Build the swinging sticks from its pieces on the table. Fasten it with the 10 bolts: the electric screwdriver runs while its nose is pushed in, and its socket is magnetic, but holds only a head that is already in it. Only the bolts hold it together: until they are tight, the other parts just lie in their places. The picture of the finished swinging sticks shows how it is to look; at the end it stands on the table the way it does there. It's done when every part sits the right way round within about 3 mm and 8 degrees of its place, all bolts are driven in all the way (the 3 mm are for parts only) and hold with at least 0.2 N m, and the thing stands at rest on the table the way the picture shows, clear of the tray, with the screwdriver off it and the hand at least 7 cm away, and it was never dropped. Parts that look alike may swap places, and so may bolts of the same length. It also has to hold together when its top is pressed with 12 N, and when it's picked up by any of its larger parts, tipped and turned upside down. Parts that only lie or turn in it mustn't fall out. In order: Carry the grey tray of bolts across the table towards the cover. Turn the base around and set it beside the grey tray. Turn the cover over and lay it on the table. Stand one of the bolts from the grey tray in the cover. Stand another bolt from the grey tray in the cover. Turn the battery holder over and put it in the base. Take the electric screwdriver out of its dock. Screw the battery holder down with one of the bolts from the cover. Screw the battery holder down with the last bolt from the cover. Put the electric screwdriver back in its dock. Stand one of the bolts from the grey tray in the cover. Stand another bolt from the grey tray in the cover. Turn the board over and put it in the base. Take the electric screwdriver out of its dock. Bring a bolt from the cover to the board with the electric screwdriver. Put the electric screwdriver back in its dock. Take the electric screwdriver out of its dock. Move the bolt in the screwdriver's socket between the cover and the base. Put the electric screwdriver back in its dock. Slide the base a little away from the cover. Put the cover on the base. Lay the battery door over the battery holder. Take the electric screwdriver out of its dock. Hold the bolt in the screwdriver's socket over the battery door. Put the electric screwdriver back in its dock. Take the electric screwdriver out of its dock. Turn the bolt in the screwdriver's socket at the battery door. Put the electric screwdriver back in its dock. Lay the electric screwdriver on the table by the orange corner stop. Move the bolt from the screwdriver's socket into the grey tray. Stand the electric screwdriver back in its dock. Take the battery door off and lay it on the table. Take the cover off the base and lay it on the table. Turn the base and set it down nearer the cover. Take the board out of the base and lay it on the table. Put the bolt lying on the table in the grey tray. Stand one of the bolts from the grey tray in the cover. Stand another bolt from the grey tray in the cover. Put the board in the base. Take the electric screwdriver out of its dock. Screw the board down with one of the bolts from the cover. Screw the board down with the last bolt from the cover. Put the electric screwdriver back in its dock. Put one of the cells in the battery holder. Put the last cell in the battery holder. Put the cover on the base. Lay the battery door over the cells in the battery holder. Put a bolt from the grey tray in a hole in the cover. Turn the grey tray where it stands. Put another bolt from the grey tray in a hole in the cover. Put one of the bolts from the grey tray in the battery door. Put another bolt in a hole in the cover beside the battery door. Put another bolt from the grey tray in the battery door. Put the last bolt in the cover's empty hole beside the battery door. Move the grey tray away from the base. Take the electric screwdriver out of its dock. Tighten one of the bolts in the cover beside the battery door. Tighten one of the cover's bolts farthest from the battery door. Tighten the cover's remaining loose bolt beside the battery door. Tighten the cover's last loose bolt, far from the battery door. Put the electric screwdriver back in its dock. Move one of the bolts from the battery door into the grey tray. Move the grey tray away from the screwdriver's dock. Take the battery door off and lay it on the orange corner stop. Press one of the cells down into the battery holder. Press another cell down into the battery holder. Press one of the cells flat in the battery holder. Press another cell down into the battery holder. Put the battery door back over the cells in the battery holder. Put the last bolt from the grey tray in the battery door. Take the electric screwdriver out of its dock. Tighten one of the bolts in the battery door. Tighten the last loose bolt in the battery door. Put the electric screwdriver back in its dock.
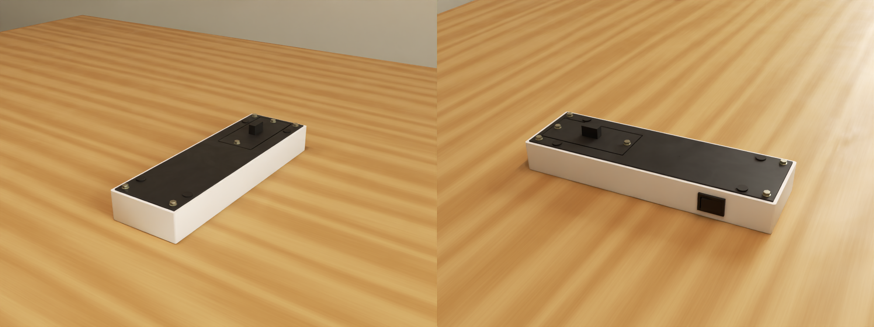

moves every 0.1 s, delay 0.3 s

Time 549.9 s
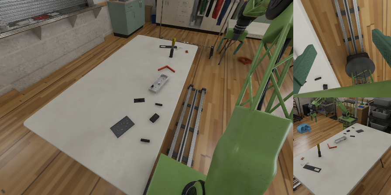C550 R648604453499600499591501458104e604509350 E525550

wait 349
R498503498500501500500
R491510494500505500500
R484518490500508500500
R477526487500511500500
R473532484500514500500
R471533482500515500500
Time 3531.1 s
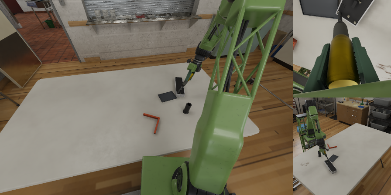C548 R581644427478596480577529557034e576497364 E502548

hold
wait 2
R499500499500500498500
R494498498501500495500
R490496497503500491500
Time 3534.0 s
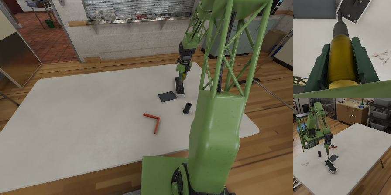C548 R569642425509599487582500558034e558491358 E502548

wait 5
R501501500
R501502499
R501503499
R501503500
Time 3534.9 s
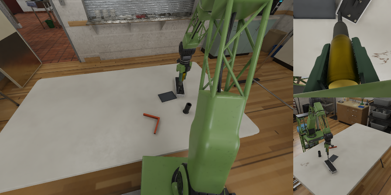C548 R569642425509599487582500558034e558491358 E502548

R501504501
R501505501
R500505501
R500505501
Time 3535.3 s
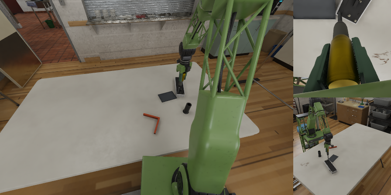C548 R570642425509599487582500558034e558491358 E502548

hold
R500506500
hold
R501506500
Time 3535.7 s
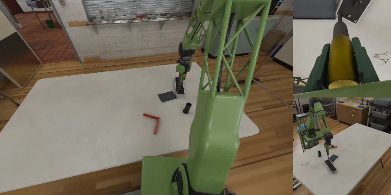C548 R569643425510599487581500558034e557491359 E502548

hold
R501506501
hold
R501507500
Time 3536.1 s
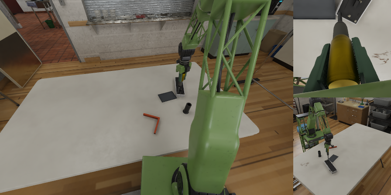C548 R569643425510599487581500558034e557491359 E502548

hold
R501508499
hold
R501508500
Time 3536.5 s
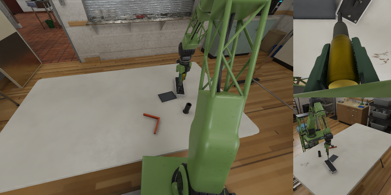C548 R569643425510599487581500558034e558491359 E502548

hold
R500509501
hold
hold
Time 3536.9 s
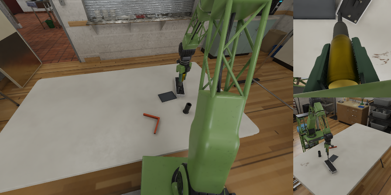C548 R569643425510599487582500558034e558491359 E502548

R501510500
hold
hold
hold
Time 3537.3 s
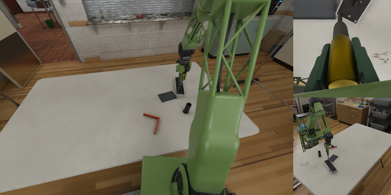C548 R569643425510599487581500558034e557491359 E502548

hold
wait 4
R501508500
R501506501
R501505501
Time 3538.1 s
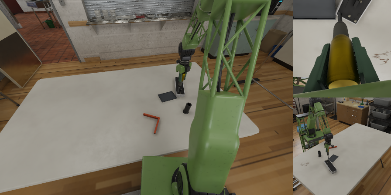C548 R569643425510599487581500558034e557491359 E502548

R500505501
R500505500
hold
R501505500
R502505500
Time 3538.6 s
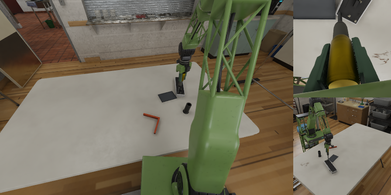C548 R569643425510599487582500558034e557491359 E502548

hold
R501505501
R500505501
R499505500
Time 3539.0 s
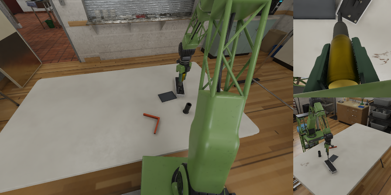C548 R569643425510599487581500558034e558491359 E502548

R500505499
R502505499
R502505500
R501505501
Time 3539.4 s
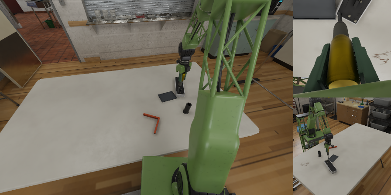C548 R569643425510599487581499558034e557491359 E502548

R501506501
hold
R501507500
hold
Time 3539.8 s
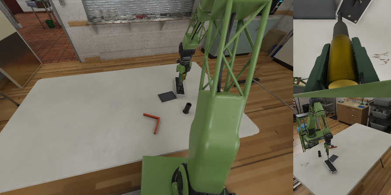C548 R569643425509599487582500558034e558491359 E502548

R501508500
hold
R501509500
hold
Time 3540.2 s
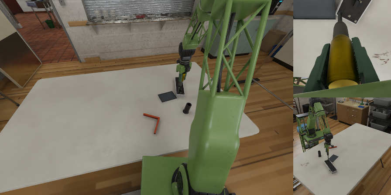C548 R569643425509599487582500558034e558491359 E502548

hold
R501510500
hold
hold
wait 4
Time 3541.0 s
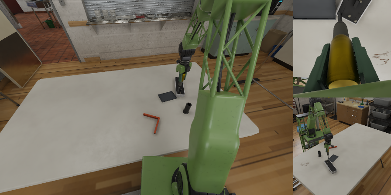C548 R569643425509599487582500558034e558491359 E502548

hold
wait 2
R502508500
R502506500
R501505500
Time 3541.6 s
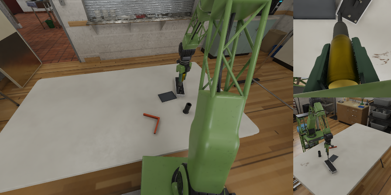C548 R569643425509599487582500558034e558491359 E502548

R500505501
R500505500
R500506499
R502505499
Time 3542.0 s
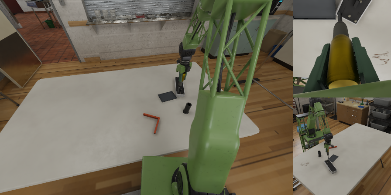C548 R569643425509599487582500558034e558491358 E502548

R503505500
R502505501
R500505502
R500505501
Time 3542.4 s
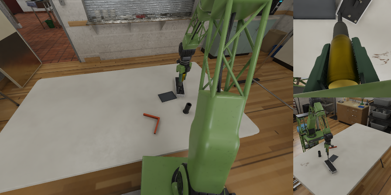C548 R570643425509599487582500558034e558491358 E502548

R500505499
R501505499
R502505499
R503505500
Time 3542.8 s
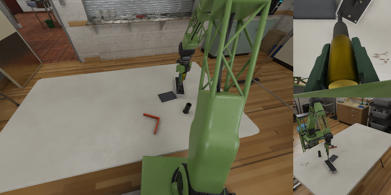C548 R569643425510599487582500558034e558491359 E502548

R502505501
R501506502
R501507500
hold
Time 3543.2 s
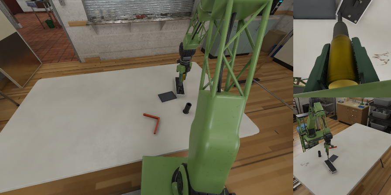C548 R570643425509599487581500558034e558491358 E502548

R501508500
hold
R501509501
R501510501
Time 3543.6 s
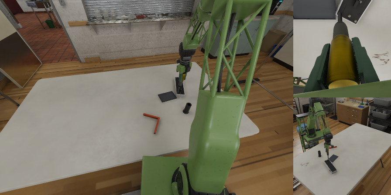C548 R570643425509599487582500558034e558491359 E502548

hold
R501510500
hold
hold
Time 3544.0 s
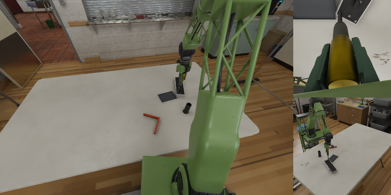C548 R569643425509599487582500558034e558491359 E502548

hold
hold
hold
hold
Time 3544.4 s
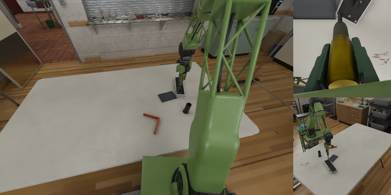C548 R569643425509599487582500558034e558491359 E502548

hold
hold
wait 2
R502508500
R502505501
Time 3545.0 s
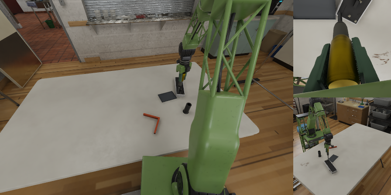C548 R569643425509599487582500558034e558491359 E502548

R501505501
R499504501
R499504500
R500505499
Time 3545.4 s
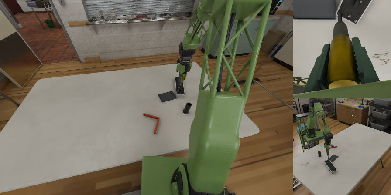C548 R570643425509599487582501558034e558491359 E502548

R502505499
R503504500
R502503501
R500503502
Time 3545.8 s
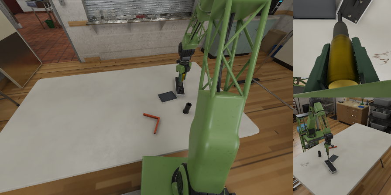C548 R569643425509599487581500558034e557491359 E502548

R499504501
R499503500
R500503499
R502504499
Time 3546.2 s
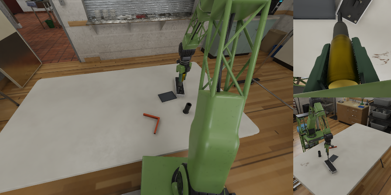C548 R569643425510599486582500558034e558491359 E502548

R502504501
hold
hold
R501504500
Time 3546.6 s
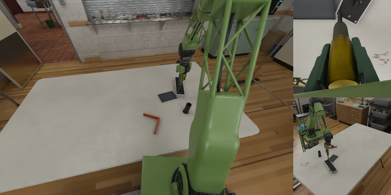C548 R570643425510599487581500558034e557491359 E502548

hold
R500505500
hold
hold
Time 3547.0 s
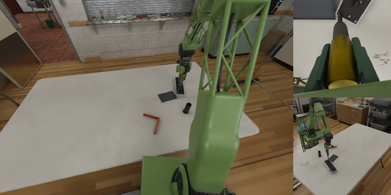C548 R570644425509599487581500558034e558491359 E502548

R501505500
R501506500
hold
hold
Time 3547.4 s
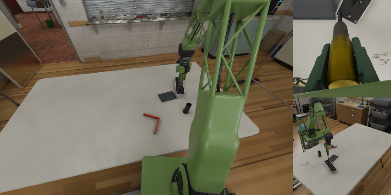C548 R569644425510599487581500558034e557491359 E502548

R501506500
hold
hold
hold
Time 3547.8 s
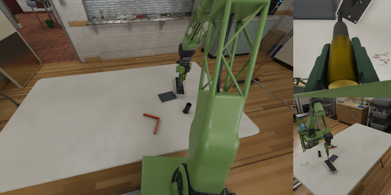C548 R570644425510599487581500558034e558491359 E502548

hold
hold
hold
hold
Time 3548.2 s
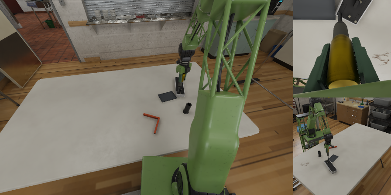C548 R570644425510599487581500558034e558492359 E502548

hold
hold
R501506500
hold
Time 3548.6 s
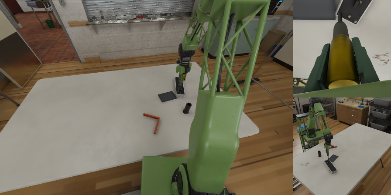C548 R570644425510599487581500558034e558492359 E502548

hold
hold
R500506500
R500507500
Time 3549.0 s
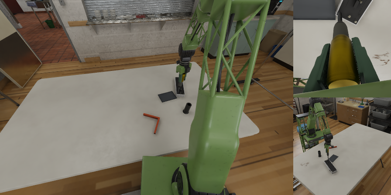C548 R570644425510599487581500558034e558492360 E502548

hold
hold
hold
hold
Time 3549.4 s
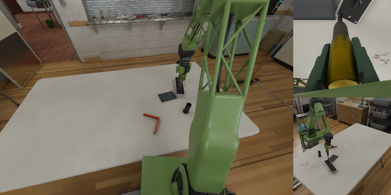C548 R569644425510599487581499558034e558492360 E502548

hold
hold
hold
hold
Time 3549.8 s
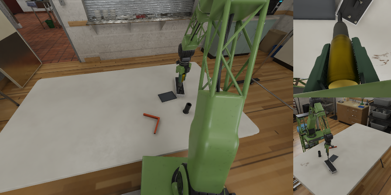C548 R569644425510599487581499559034e557492360 E502548

hold
hold
hold
hold
hold
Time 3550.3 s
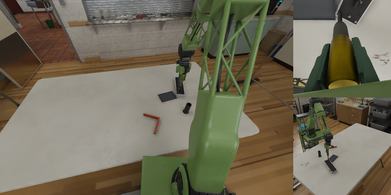C548 R569644425510599487581500558034e558492360 E502548

R500505500
R499500500
R499497500
R500498502498500501500
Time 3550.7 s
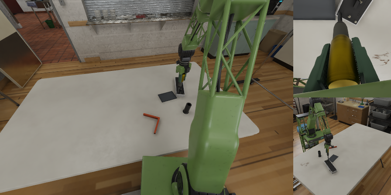C548 R569644425510599487581500558034e558492360 E502548

R501500505496500502500
R501500506496500501500
R501500506496500501500
R501500508495500501500
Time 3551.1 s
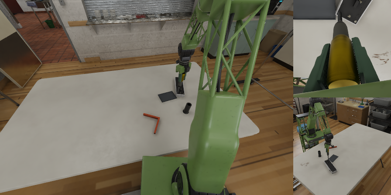C548 R569643425510598486581500558034e557492360 E502548

R501500509495500501500
R501501509495500501500
R501501510495500501500
R500501511494500501500
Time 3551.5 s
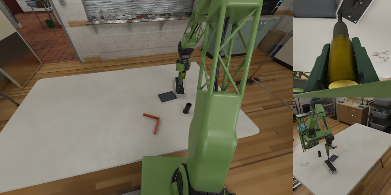C548 R570643428509597477581506558034e558495364 E502548

R500502510495500501500
R501501510495500501500
R502501510495501502500
R502502509494500501500
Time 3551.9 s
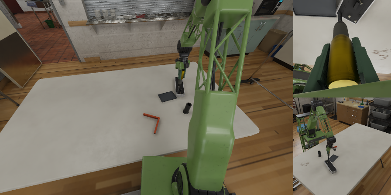C548 R570643432508594467581513557034e559501372 E502548

R502502509494500501500
R501502509494500500500
R501503510493500500500
R501503510492500501500
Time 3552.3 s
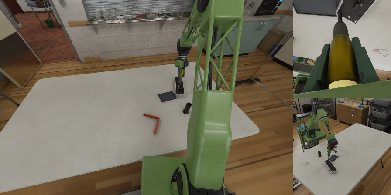C548 R570644435506590457581521555034e560507378 E502548

R502504510493500501500
R502504510493500501500
R501503510493500501500
R501501507494500501500
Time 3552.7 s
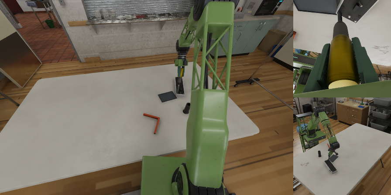C548 R571645439505584446581528552034e561515386 E502548

R501497503
R501492498502500499500
R500486494506500499500
R499478488511500499500
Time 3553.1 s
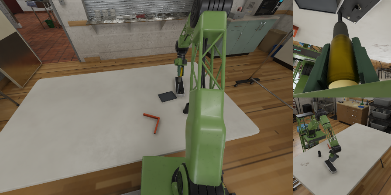C548 R572646443503578438580535549034e562523393 E502548

R499476487513500499500
R499478488511500499500
R499486493508500499500
R499492496505500499500
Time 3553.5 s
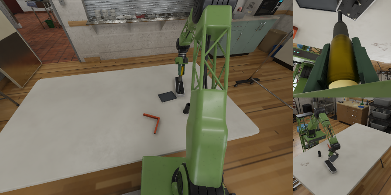C548 R572641441505584445581529551034e561515386 E502548

hold
hold
hold
R500499499
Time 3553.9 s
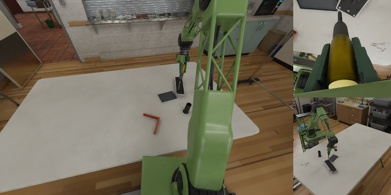C548 R571634437506590457581521555034e560504375 E502548

hold
hold
hold
hold
hold
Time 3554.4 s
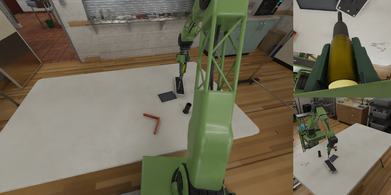C548 R571635437506590457581520555034e560504375 E502548

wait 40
R500499502500499500500
R503500510502494502500
R507501520505489503500
R512500530507485504500
R514499538509481504500
R515500542510478504500
R516500544510477504500
